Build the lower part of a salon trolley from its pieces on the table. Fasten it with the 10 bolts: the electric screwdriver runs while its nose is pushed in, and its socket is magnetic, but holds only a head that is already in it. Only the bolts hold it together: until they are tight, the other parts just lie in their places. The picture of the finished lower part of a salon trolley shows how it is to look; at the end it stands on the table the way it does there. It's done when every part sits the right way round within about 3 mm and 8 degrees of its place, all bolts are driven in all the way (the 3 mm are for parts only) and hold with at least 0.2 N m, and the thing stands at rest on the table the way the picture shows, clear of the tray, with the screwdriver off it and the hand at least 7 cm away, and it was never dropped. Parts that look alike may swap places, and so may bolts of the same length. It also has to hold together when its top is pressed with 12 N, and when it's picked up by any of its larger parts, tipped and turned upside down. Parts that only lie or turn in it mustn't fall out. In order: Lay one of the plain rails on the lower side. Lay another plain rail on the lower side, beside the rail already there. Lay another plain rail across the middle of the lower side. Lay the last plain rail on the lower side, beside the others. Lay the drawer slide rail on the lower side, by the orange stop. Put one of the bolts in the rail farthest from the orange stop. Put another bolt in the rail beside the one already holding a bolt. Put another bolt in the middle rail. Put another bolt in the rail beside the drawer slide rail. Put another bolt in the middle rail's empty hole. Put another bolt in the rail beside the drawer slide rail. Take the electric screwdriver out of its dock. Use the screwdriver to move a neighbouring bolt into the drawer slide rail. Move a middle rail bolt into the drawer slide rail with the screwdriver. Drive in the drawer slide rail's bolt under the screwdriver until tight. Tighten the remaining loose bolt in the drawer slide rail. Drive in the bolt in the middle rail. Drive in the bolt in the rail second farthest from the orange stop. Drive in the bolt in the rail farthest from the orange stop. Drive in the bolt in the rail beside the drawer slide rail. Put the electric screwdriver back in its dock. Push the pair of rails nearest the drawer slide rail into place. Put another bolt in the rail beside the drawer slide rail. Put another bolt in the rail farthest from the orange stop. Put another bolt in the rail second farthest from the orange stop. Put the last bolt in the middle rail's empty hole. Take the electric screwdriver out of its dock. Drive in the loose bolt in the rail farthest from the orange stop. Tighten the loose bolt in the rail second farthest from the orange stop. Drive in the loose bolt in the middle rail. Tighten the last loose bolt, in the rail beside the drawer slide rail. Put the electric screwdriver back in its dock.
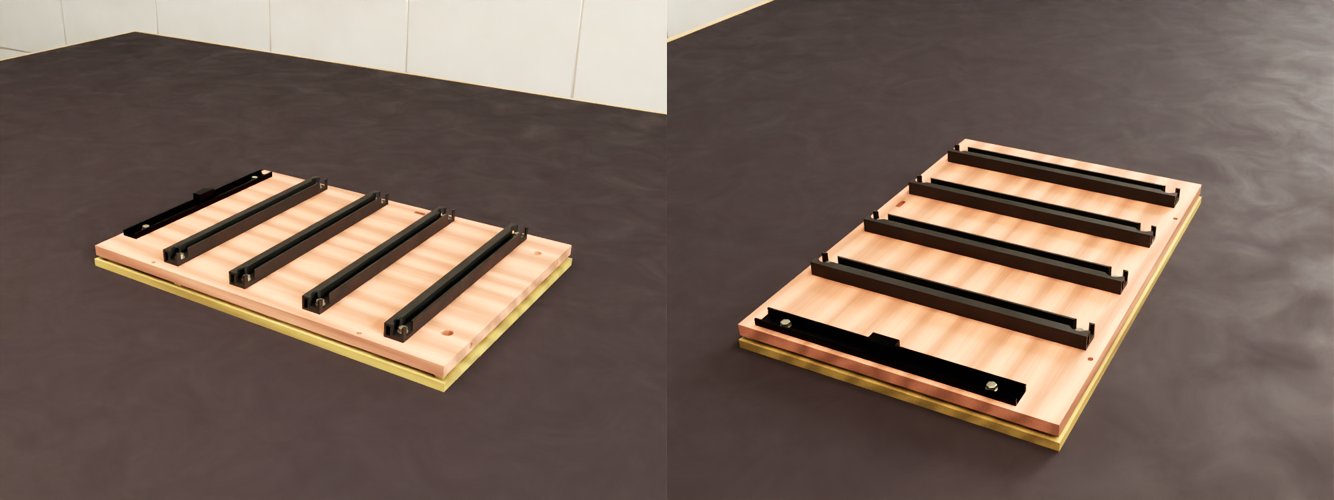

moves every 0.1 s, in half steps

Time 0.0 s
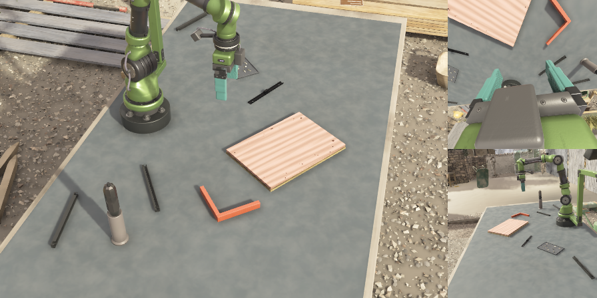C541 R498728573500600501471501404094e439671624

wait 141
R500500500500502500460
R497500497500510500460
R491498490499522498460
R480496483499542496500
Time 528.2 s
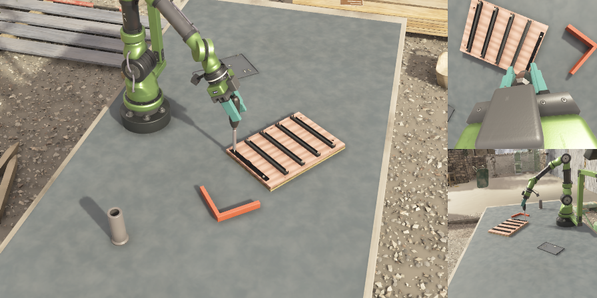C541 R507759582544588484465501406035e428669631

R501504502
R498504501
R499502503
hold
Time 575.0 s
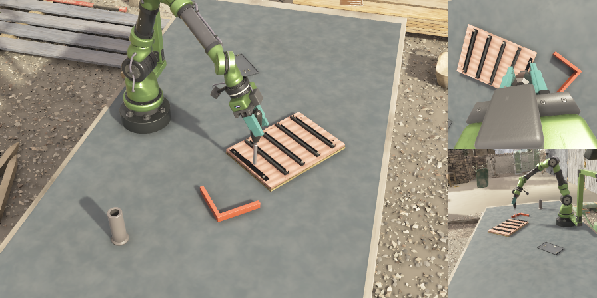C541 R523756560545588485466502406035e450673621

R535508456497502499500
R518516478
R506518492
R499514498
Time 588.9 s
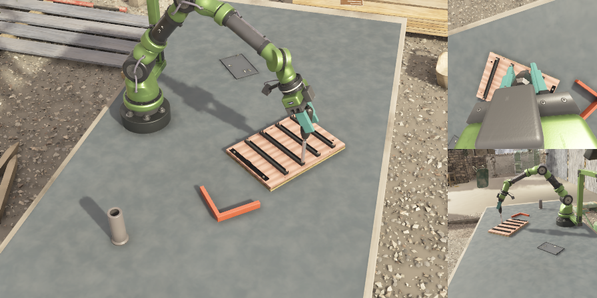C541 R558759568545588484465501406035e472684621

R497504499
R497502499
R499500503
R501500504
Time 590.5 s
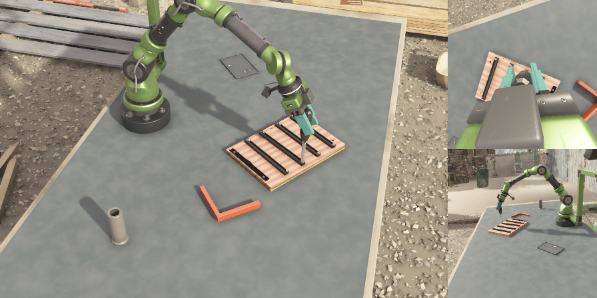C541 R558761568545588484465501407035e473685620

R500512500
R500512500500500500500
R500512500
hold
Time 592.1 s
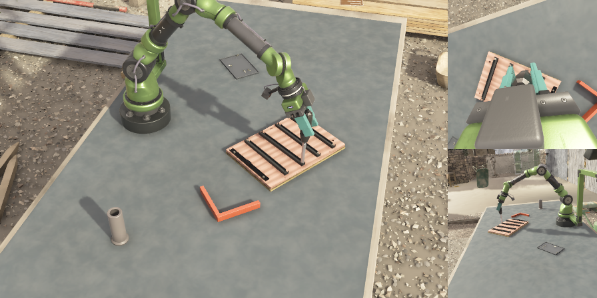C541 R558762568545588484465501407035e473685620

R501512502
hold
hold
hold
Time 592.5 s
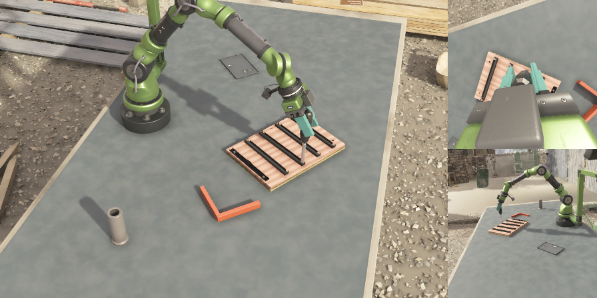C541 R558762568545588484464501407035e473685620

hold
hold
hold
hold
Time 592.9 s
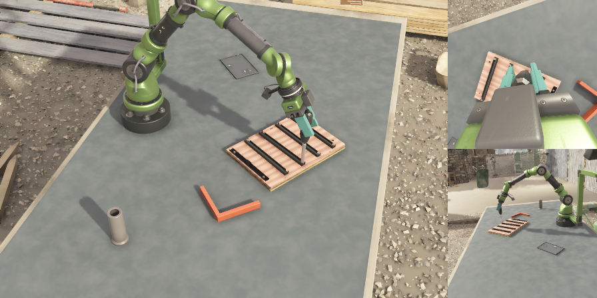C541 R558762568545588484464501407035e473685620

hold
hold
hold
hold
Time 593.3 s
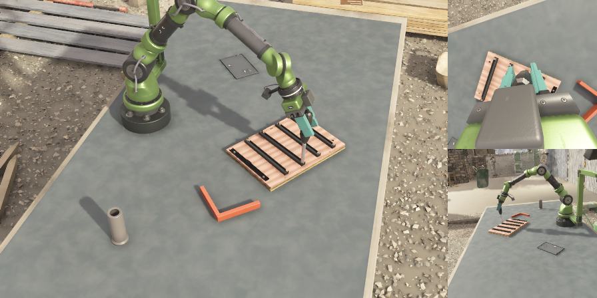C541 R558762568545588484464501407035e473685620

R501512502
hold
hold
hold
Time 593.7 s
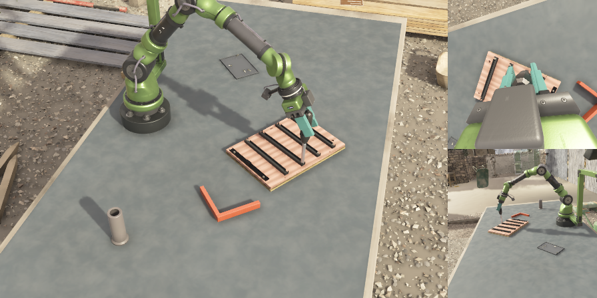C541 R558763568545588484465501406035e473685620

hold
hold
R501512502
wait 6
R501508502
R501504502
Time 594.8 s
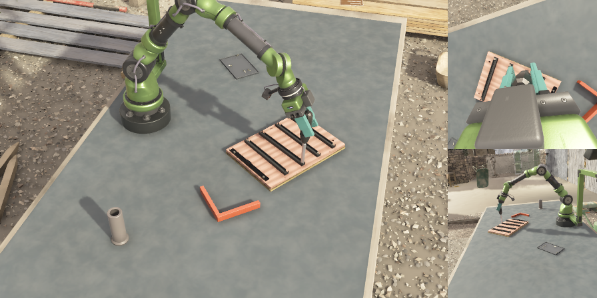C541 R558763568544588484465501407035e473685620

R500500500
R500498500500498500500
R501498502500494500500
R501498502500494500500
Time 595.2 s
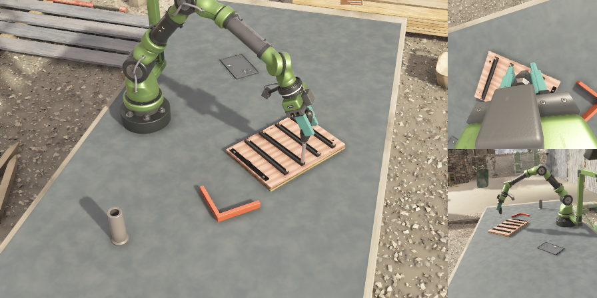C541 R558762568545588485466501406035e473685619

R501496502500496500500
R498490501
R498488501
hold
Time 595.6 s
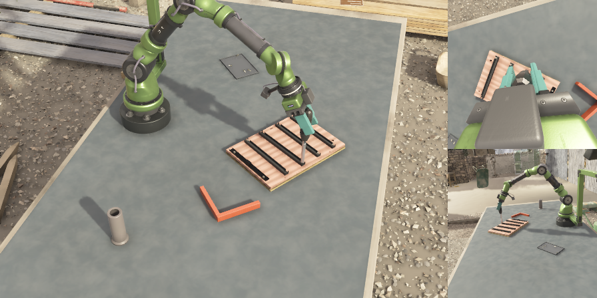C541 R558760568545588486468501405035e472685619

hold
hold
hold
R500498500
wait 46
R500496500
R503486501
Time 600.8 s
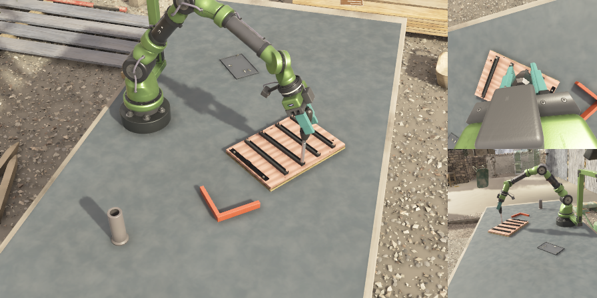C541 R558760568545588486468501405035e472685619

R508478506
R527478519500502500500
R545484532500504500500
R557494543500504500500
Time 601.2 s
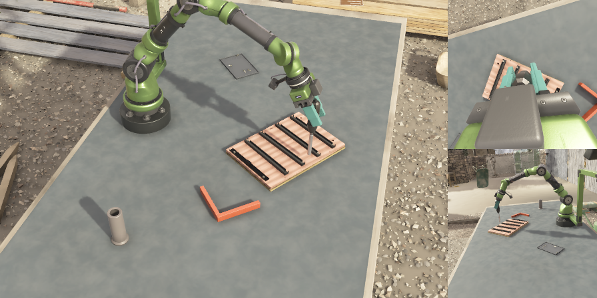C541 R565756573545588485466501406035e474686621

R552502540500504500500
R534512529
R515516514499502498500
R506514505
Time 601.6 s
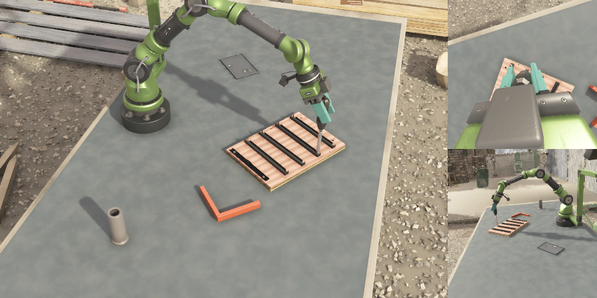C541 R571759578545588484464501407035e479689624

R500508500
R497504499
R496502499
R499500503
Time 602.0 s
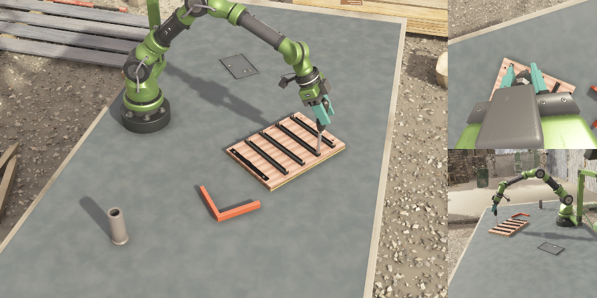C541 R571760578545588484464501407035e479689624

R501500504
R505502503
hold
R504502499
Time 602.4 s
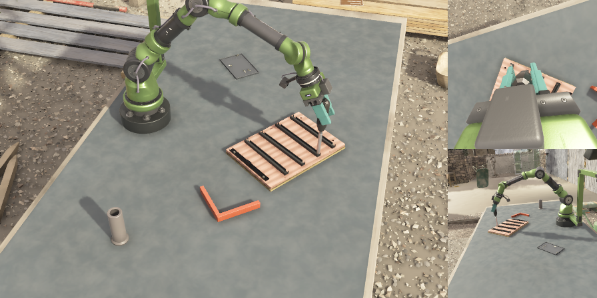C541 R571760578544588483464500407035e480690625

R503502497502500499500
R501500496
R499500496
R495500497
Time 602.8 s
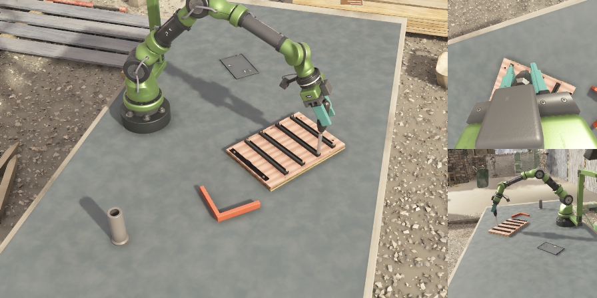C541 R571761577544588484464501407035e480690624

R496500499
R499502503
R503504503
R503510503
